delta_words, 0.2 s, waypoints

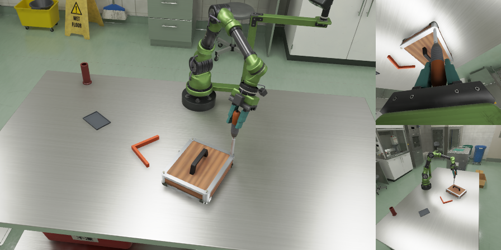R 199 864 1054, -28 92 -28, 69 0 -72, 33. Camera 1092, 2 64 77, 100 -3 0

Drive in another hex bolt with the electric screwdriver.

R up 1 near 1 tipaway 0 close 10
